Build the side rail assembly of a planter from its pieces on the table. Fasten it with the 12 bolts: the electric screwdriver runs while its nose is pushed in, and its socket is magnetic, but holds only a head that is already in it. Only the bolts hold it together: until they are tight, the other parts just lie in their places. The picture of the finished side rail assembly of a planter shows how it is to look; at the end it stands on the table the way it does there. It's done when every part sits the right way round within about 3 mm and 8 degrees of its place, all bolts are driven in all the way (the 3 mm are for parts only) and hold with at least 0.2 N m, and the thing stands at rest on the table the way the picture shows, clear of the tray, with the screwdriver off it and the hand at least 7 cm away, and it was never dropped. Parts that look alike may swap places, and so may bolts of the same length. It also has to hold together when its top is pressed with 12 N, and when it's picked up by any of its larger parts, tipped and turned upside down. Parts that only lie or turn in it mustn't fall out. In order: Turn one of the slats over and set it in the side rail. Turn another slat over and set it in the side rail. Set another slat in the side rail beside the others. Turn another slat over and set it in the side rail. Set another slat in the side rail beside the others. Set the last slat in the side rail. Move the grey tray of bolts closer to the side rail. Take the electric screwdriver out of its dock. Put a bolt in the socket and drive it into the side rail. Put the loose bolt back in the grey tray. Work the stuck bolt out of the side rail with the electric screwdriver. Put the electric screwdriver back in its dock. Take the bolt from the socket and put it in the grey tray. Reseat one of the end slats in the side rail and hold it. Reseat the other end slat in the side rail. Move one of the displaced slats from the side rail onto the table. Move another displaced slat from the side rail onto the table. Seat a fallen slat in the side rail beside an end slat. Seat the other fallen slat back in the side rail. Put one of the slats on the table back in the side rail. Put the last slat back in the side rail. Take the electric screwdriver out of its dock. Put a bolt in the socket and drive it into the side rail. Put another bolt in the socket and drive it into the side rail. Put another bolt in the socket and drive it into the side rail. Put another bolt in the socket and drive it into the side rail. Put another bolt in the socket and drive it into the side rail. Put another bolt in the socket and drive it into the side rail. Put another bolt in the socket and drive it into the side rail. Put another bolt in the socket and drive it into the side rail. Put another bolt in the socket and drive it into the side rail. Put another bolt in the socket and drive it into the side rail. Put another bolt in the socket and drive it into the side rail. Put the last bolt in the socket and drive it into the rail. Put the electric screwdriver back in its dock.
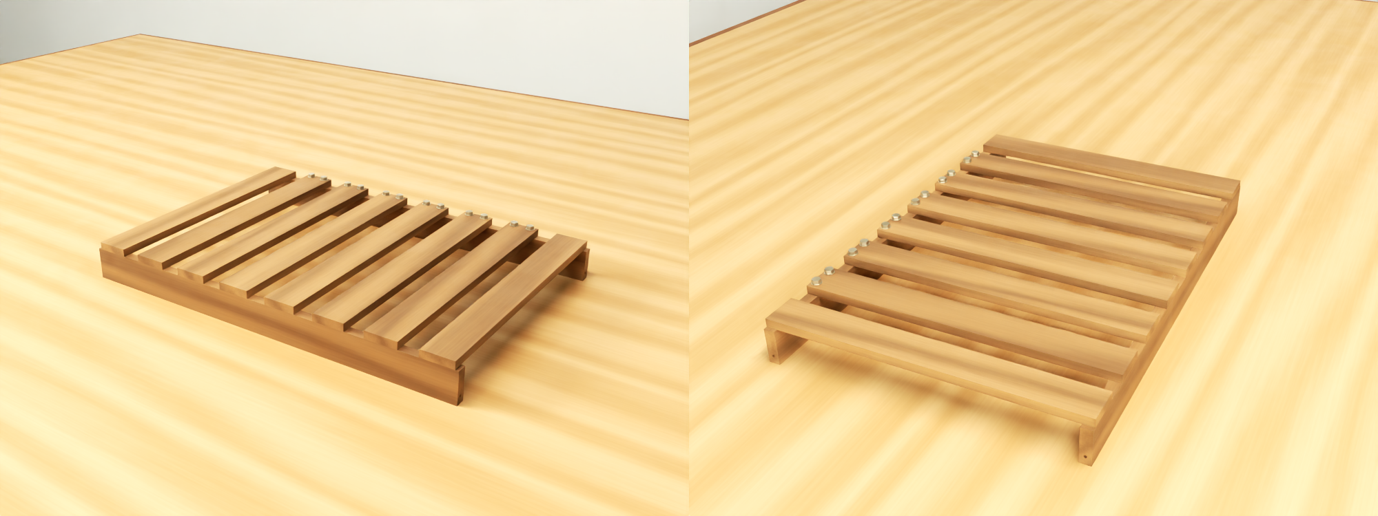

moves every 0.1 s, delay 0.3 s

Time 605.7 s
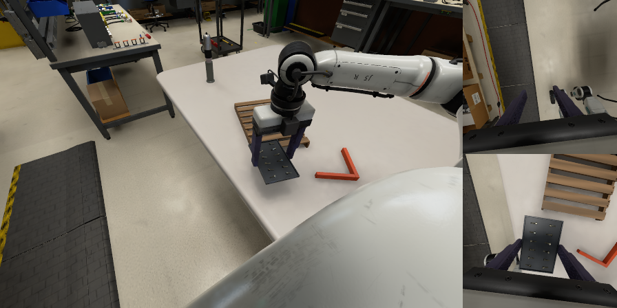C548 R525608338500600501597500524096e599543319 L380568266501600501585499553070e373523192 E468548

B569500500
B570500500
B571500500
B572500500
B571500500
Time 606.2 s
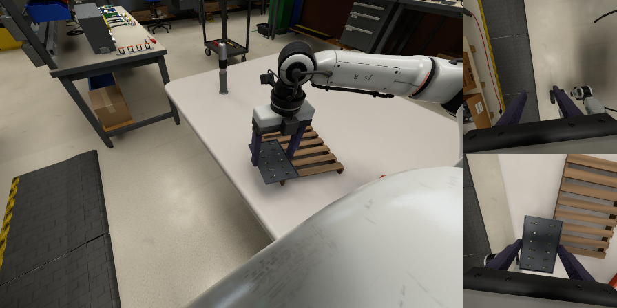C548 R529603340500600501597500523096e603538319 L384563269501600501585499552070e376518195 E468548

B569500500
B567500500
B565500500
B562500500
B559500500
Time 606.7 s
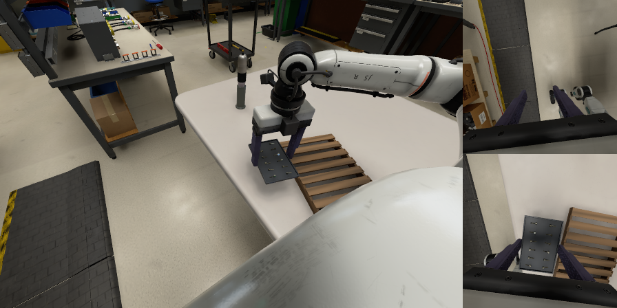C548 R531605339500600501597500523096e605539318 L386565268501600500585499552070e378519194 E468548

B554500500
B549500501
B544500501
B538500500
B532500500
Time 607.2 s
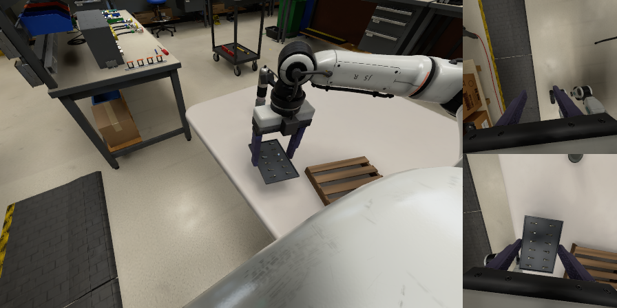C548 R533606339500600501597500525096e607541319 L389566266501600500585499553070e382521192 E468548

B525500500
B519500500
B512500500
B506500500
R501497499 B501500497
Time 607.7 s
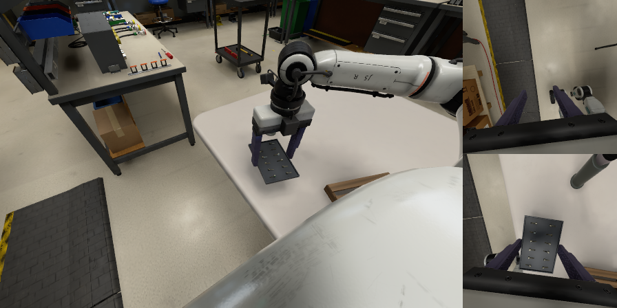C548 R529602337500600501597500524096e602537319 L385563264502600500585499553070e376517193 E468548

R503497499500501500500 L501500502501501500500 B500500492
R507497498500502500500 L503500507501502500500 B500500485
R510497498500502500500 L505500511500502501500e502494510 B500500478
R513497498500503500500 L506500512499503501500 B500500471
R513497497500503500500 L506499512500503500500 B500500465
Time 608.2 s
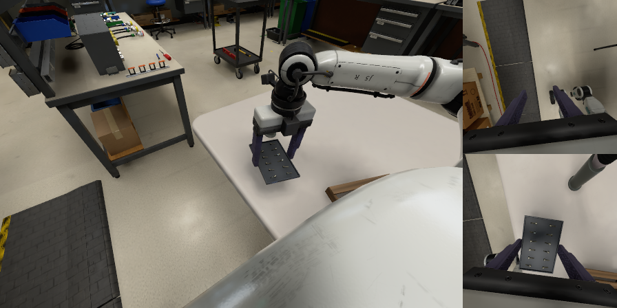C548 R532603335500600501597500522096e603538318 L386563265502600501586498551070e376518193 E468548

R512497497500503500500 L505500512500503500500 B500500459
R512497497500503500500 L505500512500503500500 B500500453
R512497497500503500500 L506499511501503500500 B500500447
R511497497500502500500 L506499510501503500500 B500500442
R510497497500502500500 L505500509500502500500 B500500437
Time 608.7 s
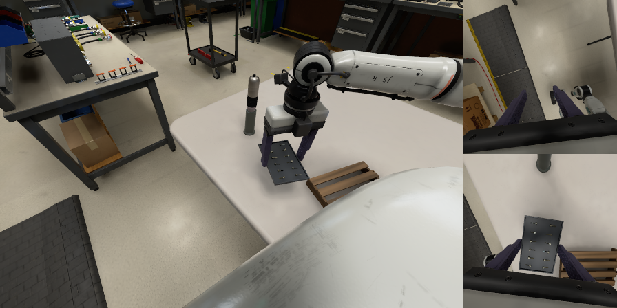C548 R539604333500600501598500518096e610538312 L390564270501600500588499548070e379517199 E468548

R509497497500502500500 L505500509500502500500 B500500433
R509497497500502500500 L504500508500502500500 B500500429
R507497497500502500500 L504500507500502500500 B500500426
R507497497500502500500 L503500506501502500500 B500500423
R506497498 L503500506 B500500421
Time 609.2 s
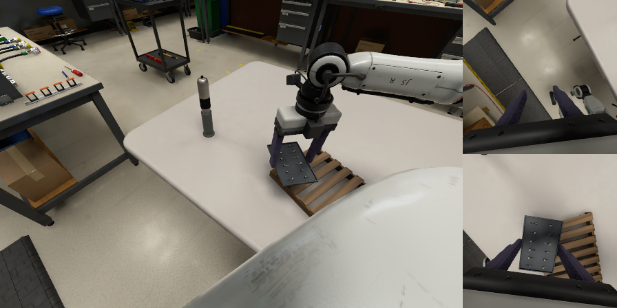C547 R546602332499600501599500511096e612536309 L393562281501600500591499541070e378514206 E468548

R505497498500501500500 L503500505 B500500419
R504497498 L503500504500501500500 B500500417
R503497498500501499500 L502500503 B500500416
R502497499 B500500417
B500500417
